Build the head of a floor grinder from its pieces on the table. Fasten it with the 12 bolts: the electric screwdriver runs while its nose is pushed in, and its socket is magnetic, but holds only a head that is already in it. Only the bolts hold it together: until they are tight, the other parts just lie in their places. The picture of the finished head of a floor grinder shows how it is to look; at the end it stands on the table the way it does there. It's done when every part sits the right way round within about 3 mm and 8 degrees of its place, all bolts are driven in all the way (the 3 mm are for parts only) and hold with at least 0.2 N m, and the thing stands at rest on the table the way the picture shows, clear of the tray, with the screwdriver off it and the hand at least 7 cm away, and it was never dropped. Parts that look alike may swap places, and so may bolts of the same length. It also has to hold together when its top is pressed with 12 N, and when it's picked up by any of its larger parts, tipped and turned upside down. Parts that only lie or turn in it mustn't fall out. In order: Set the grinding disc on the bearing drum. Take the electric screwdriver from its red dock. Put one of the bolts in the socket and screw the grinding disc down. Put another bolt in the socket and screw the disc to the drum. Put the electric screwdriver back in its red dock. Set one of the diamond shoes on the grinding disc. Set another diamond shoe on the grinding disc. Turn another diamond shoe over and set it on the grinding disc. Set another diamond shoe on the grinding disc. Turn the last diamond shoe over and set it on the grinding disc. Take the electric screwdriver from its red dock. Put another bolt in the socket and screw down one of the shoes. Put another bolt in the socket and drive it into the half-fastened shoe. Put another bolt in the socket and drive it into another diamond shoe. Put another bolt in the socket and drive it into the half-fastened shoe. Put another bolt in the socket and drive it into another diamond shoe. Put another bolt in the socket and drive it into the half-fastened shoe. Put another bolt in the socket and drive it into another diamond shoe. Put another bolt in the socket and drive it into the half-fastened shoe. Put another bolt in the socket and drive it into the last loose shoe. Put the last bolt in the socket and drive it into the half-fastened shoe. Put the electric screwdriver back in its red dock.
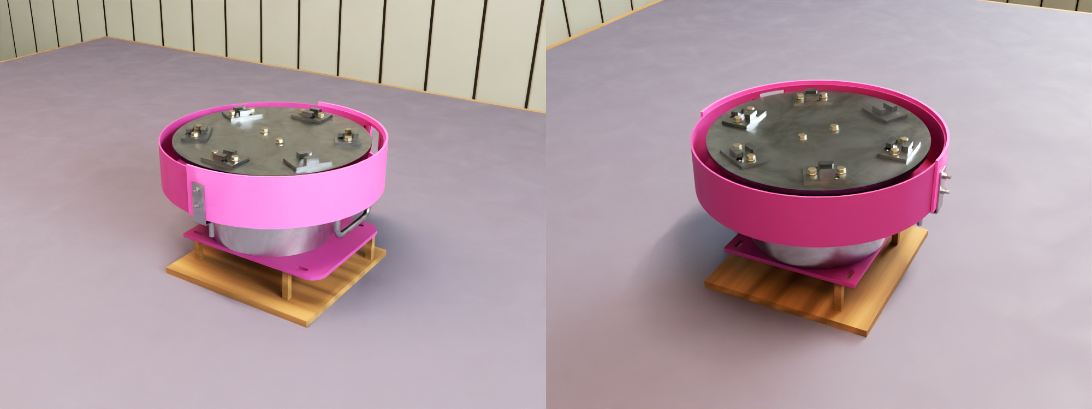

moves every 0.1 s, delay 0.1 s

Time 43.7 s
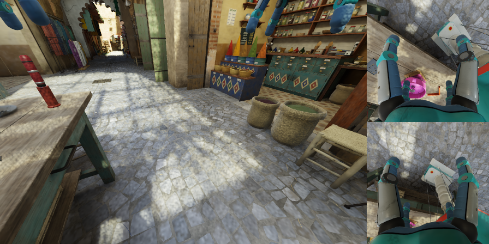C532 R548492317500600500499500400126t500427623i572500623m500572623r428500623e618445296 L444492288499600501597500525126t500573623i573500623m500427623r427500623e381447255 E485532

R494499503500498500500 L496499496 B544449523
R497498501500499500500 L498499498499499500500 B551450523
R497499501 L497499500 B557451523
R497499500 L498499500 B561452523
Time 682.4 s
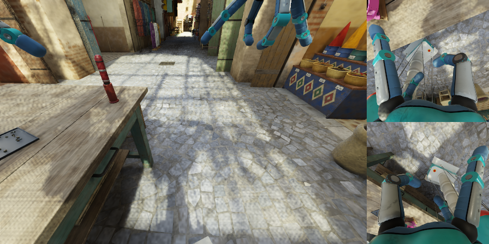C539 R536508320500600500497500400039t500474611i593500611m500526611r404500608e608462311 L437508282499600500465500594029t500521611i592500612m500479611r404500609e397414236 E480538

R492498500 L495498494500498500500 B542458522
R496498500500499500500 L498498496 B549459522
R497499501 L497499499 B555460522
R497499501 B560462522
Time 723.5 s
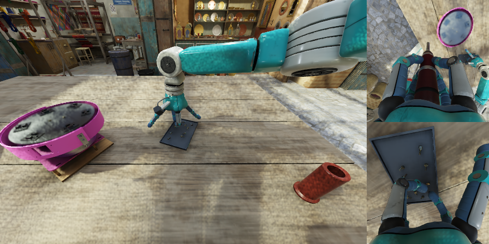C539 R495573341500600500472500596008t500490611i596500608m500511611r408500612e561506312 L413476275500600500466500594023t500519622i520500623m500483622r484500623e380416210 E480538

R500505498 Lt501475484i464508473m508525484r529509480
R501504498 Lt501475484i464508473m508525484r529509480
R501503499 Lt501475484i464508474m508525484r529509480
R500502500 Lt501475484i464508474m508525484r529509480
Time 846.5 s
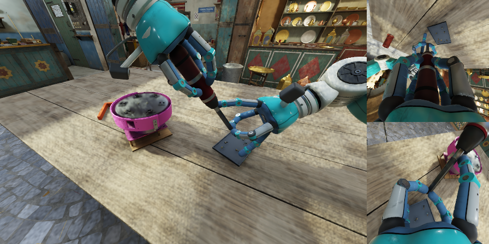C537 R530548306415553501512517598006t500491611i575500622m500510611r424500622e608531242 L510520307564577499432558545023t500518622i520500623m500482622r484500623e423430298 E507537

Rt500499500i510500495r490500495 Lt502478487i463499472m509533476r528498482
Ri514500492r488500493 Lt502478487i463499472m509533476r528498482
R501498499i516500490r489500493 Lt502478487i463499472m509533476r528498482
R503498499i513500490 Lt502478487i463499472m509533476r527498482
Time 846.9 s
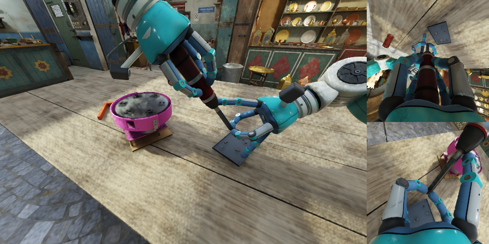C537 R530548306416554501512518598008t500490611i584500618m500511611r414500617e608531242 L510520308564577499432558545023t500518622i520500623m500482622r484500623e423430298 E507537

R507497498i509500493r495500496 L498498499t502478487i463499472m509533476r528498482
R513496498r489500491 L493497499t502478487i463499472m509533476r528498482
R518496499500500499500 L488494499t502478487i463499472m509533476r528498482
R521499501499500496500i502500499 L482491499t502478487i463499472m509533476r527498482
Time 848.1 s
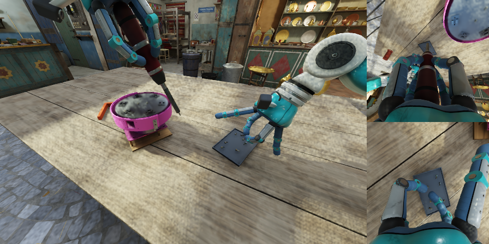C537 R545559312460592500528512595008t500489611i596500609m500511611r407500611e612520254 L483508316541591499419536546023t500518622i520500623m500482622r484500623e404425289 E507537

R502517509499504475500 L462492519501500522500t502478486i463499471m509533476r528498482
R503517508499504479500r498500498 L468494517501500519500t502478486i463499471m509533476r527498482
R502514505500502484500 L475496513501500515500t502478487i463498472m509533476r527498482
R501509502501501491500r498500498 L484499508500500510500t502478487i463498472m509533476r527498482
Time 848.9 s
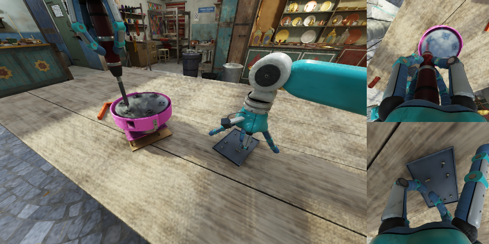C537 R547570316500600499537501593008t500489611i596500609m500511611r410500614e600516266 L463507326504600499411504546023t500518622i520500623m500482622r484500623e409419288 E507537

Lt502478487i463498472m509534476r527498482
Lt502478487i463498472m509533476r527498482
Lt502478487i463498472m509533476r527498482
Lt502478487i463498472m509534476r527498482
Lt502478486i463498471m509534476r527498482
Lt502478486i463498471m509534476r527498482
Lt502478487i463498472m509534476r527498482
Lt502478487i463498472m509534476r527498482
Lt502478487i463498471m509534476r527498482
L499500500t502478487i463498471m509534476r527498482
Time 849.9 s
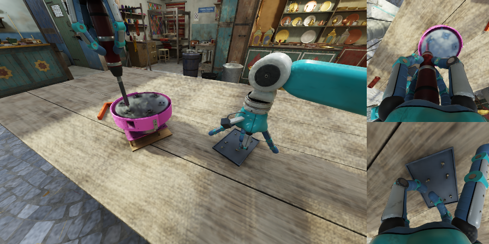C537 R547570316500600499537501593008t500489611i596500609m500511611r410500614e600516266 L463507326504600500411504546023t500518622i520500623m500482622r484500623e409419288 E507537

L500503501t502478487i463498471m509534476r527498482
L500505501t502478487i463498472m509534476r527498482
L501505500t502478487i463498472m509534476r527498482
L501504499t502478487i463498471m509534476r527498482
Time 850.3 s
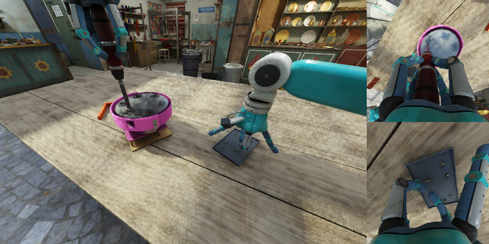C537 R547570316500600499537501593008t500489611i596500609m500511611r410500614e600516266 L463509327504600500411504546023t500518622i520500623m500482622r484500623e410420289 E507537

L501503499t502478487i463498471m509534476r527498482
L500502498t502478487i463498471m509534476r527498482
L500502498t502478487i463498472m509534476r527498483
Lt502478487i463498472m509534476r527498482
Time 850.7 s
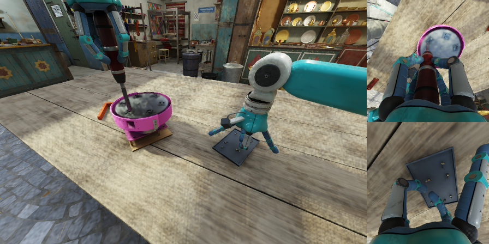C537 R547570316500600500537501593008t500489611i596500609m500511611r410500614e600516267 L464511327504600500411504546023t500518622i520500622m500482622r484500623e411421290 E507537

L500502499t502478487i463498472m509533476r527498482
Lt502478487i463498472m509533476r527498482
Lt502478487i463498472m509533476r527498483
Lt502478487i463498472m509534476r527498483
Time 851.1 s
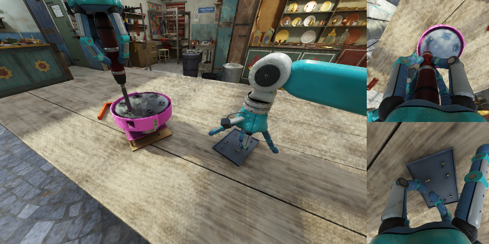C537 R547570316500600500537501593008t500489611i596500609m500511611r410500614e600516267 L464512327504600500411503546023t500518622i520500622m500482622r484500622e411421290 E507537

Lt502478487i463498472m509534476r527498483
Lt502478487i463498472m509533476r527498483
Lt502478487i463498472m509533476r527498483
Lt502478487i463498472m509533476r527498483
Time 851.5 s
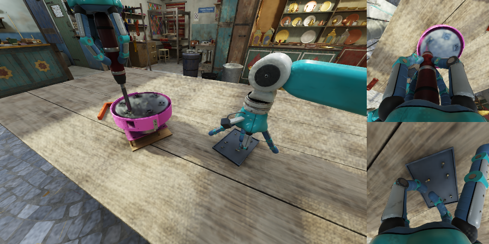C537 R547570316500600500537501593008t500489611i596500609m500511611r410500614e600516267 L464512327504600500411503546023t500518622i520500622m500482622r484500623e411421290 E507537

Lt502478487i463498472m509533476r527498483
Lt502478487i463498472m509534476r527498483
Lt502478487i463498472m509534476r527498483
L499499498t502478487i463498472m509534476r527498483
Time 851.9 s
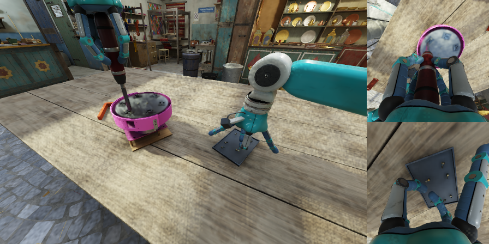C537 R547570316500600500537501593008t500489611i596500609m500511611r410500614e600516267 L464512327504600500411503546023t500518622i520500622m500482622r484500623e411421290 E507537

L498497498t502478487i463498472m509534476r527498483
L498497499t502478487i463498472m509534476r527498483
L499497499t502478486i463498471m509533476r527498482
L499498499t502478487i463498472m509533477r527498483
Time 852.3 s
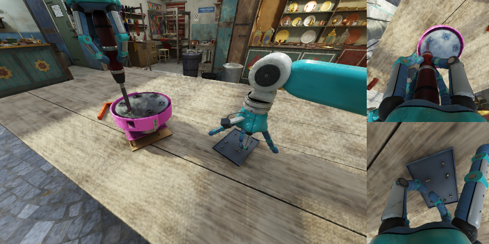C537 R547570316500600499537501593008t500489611i596500609m500511611r410500614e600516266 L464511327504600500411504546023t500518622i520500623m500482622r484500623e410421290 E507537

Lt502478487i463498472m509534476r527498483
L499500500t502478487i463498472m509534476r527498483
L499502500t502478487i463498472m509534476r527498483
L499503499t502478487i463498472m509533477r527498483
Lt502478487i463498472m509533477r527498483
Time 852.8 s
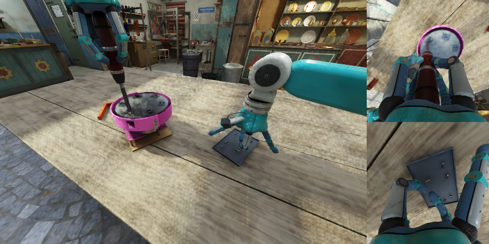C537 R547570316500600500537500593008t500489611i596500609m500511611r410500614e600516267 L463511327504600500411504546023t500518622i520500623m500482622r484500623e410422290 E507537

Lt502478487i463498472m509533477r527498483
Lt502478487i463498472m509534476r527498483
R500498499 Lt502478487i463498472m509534476r527498483
L500497499t502478487i463498472m509534476r527498483
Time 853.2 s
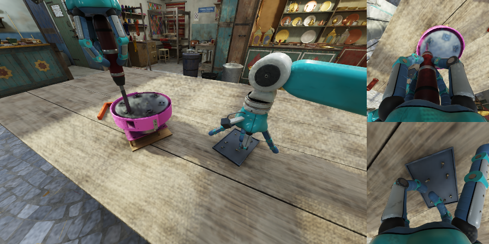C537 R547570316500600499537501593008t500489611i596500609m500511611r410500614e600516266 L463513327504600499411504546023t500518622i520500623m500482622r484500623e410422290 E507537

Lt502478487i463498472m509534476r527498483
Lt502478486i463498471m509534476r527498482
Lt502478486i463498471m509533476r527498482
L500497499501500500500t502478487i463498472m509534476r527498483
L500498499t502478487i463498472m509534476r527498483
L500500499t502478487i463498472m509534476r527498483
L500502500t502478487i463498472m509534476r527498483
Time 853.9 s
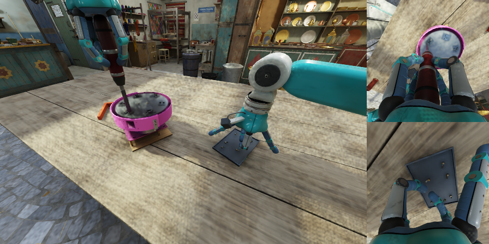C537 R547570316500600499537501593008t500489611i596500609m500511611r410500614e600516266 L463513327504600500411504546023t500518622i520500623m500482622r484500623e410422290 E507537

Lt502478487i463498472m509534476r527498483
Lt502478487i463498472m509533477r527498483
Lt502478487i463498472m509533477r527498483
Lt502478487i463498472m509534476r527498483
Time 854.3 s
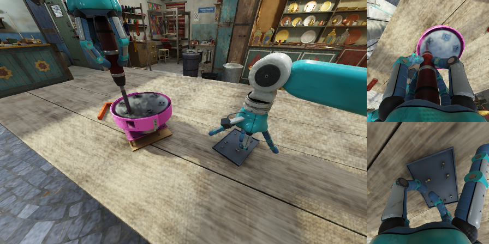C537 R547570316500600500537501593008t500489611i596500609m500511611r410500614e600516267 L463513327504600500411504546023t500518622i520500622m500482622r484500623e410422291 E507537

L500502499t502478487i463498472m509534476r527498483
Lt502478487i463498472m509534476r527498483
L499502499t502478487i463498472m509534476r527498483
L499503499t502478487i463498472m509534476r527498483
Lt502478487i463498472m509533477r527498483
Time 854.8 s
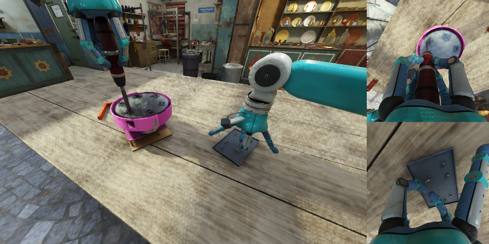C537 R547570316500600500537501593008t500489611i596500609m500511611r410500614e600516267 L463513327504600500411503546023t500518622i520500622m500482622r484500623e411422291 E507537

Lt502478487i463498472m509533477r527498483
Lt502478487i463498472m509534476r527498483
Lt502478487i463498472m509534476r527498483
L499503500t502478487i463498472m509534476r527498483
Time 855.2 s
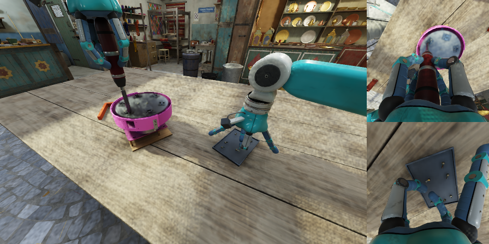C537 R547570316500600500537501593008t500489611i596500609m500511611r410500614e600516267 L463514327504600500411504546023t500518622i520500622m500482622r484500623e411422291 E507537

Lt502478487i463498472m509533477r527498483
Lt502478487i463498472m509533477r527498483
Lt502478487i463498472m509533477r527497483
L500503499t502478487i463498472m509534476r527497483
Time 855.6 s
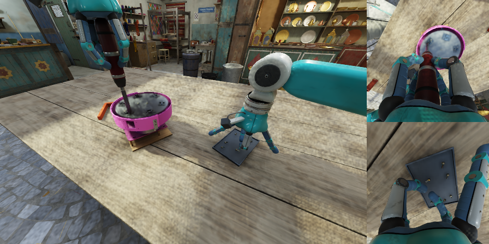C537 R547570316500600500537500593008t500489611i596500609m500511611r410500614e600516267 L463514327504600500411504546023t500518622i520500622m500482622r484500623e411422291 E507537

Lt502478487i463498472m509534476r527497483
R500501499 Lt502478487i463498472m509534476r527497483
R500504499 Lt502478487i463498472m509534476r527497483
R499507499 Lt502478487i463498472m509533477r527497483
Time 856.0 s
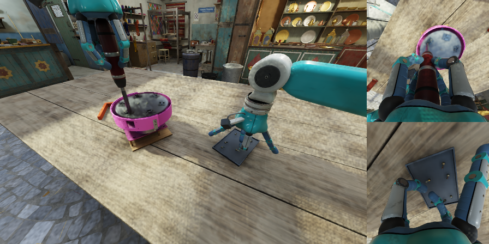C537 R547571316500600500537500593008t500489611i596500609m500511611r410500614e600516267 L463514327504600500411503546023t500518622i520500622m500482622r484500623e411422291 E507537

R497509498501501500500 Lt502478487i463498472m509533477r527497483
R497509498 L499503499t502478487i463498472m509534476r527497483
R498507499 Lt502478487i463498472m509534476r527497483
R500505499 Lt502478487i463498472m509534476r527497483
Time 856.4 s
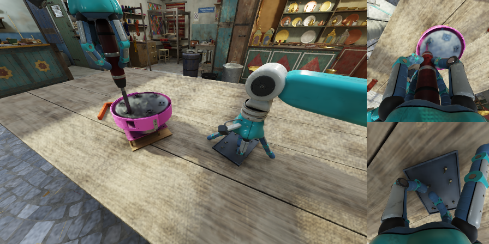C537 R546576316500600500538500593008t500489611i596500609m500511611r410500614e599518265 L463514327504600500411503546023t500518622i520500622m500482622r484500623e411422291 E507537

R500504499 Lt502478487i463498472m509533477r527497483
R500504500 L499503500t502478487i463498472m509533477r527497483
R500503500 Lt502478487i463498472m509534476r527497483
R500503500 Lt502478487i463498472m509534476r527497483
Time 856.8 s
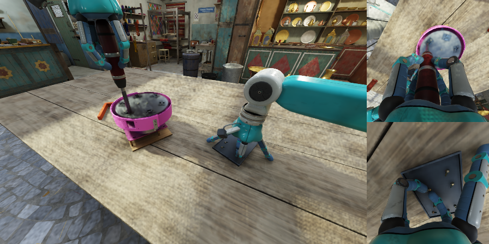C537 R546578316500600500538500593008t500489611i596500609m500511611r410500614e598519265 L463514327504600500411503546023t500518622i520500622m500482622r484500623e411422291 E507537

R499504499 Lt502478487i463498472m509533477r527497483
R499503499r496500496 Lt502478487i463498472m509533477r527497483
Rm500500501r495500496 Lt502478487i463498472m509534476r527497483
Rt500500501m500499499r495500495 L499504500t502478487i463498472m509534476r527497483
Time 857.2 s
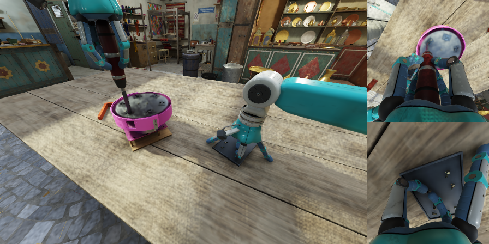C537 R546579316500600501538499593007t500490610i596500609m500510610r409500613e598520265 L463514327504600500411504546023t500518622i520500622m500482622r484500623e411423291 E507537

Rt500502499i498500502m500495498r497500497 Lt502478487i463498472m509533476r527497483
Rt500505497i495500504m500492495r501500501 Lt502478487i463498472m509533477r527497483
Rt500505497i494500505m500491494r504500503 Lt502478487i463498472m509533477r527497483
R500501500t500504498i494500505r505500504 Lt502478487i463498472m509534476r527497483
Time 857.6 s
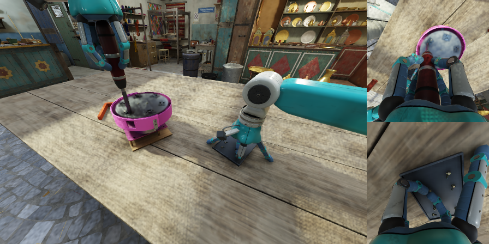C537 R546579316500600500538500593000t500493608i593500611m500506607r408500612e597520265 L463515327504600500411504546023t500518622i520500622m500482622r484500623e411423291 E507537

Rt500504498i495500504m500494496r506500505 Lt502478487i463498472m509534476r527497483
Lt502478487i463498472m509533477r527497483
R500498500i494500505r507500505 Lt502478487i463498472m509533477r527497483
R500495500t500504498m500493496 Lt502478487i463498472m509533477r527497483
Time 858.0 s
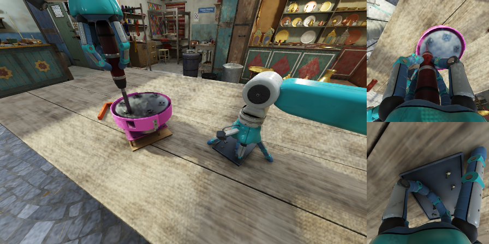C537 R546579316500600501538500593000t500493608i592500613m500506608r408500612e597520265 L463515327504600500411504546023t500518622i520500622m500482622r484500623e411423291 E507537

R500489500i494500505 Lt502478487i463498472m509532478r527497483
R500483499t500505497r506500504 Lt502478486i463498472m509534475r527497482
R500485500m500492495r505500503 L499503499t502478487i463498472m509533477r527497483
R501492500t500506496i499500500 Lt502478487i463498472m509533477r527497482
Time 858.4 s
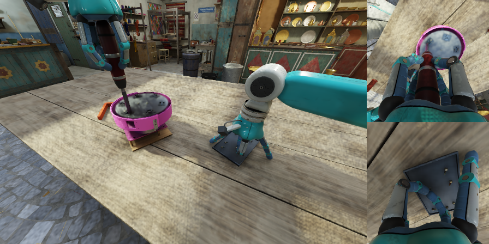C537 R546575315500600500538500593000t500493609i585500618m500505609r415500617e598519265 L463515327504600500411504546023t500518622i520500622m500482622r484500623e411423291 E507537

Ri498500501r504500502 Lt502478487i463498472m509533477r527497482
Ri497500501m500491494r503500502 Lt502478486i463498472m509533476r527497482
Rt500506496i496500502m500491493r503500502 Lt502478486i463498472m509533476r527497482
Ri496500502r503500501 Lt502478486i463498472m509533476r527497482
